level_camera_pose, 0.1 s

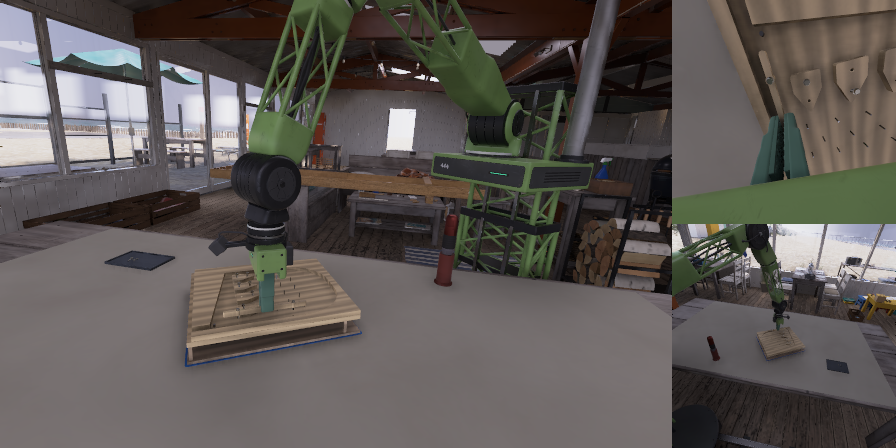R -111 322 545, 0 100 0, -36 0 93, 5. Base. Camera 379, 1 26 96, 100 -5 0
R472581386500600500464500593005 B500500500

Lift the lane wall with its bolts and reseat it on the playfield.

R472582386500600500464500593000
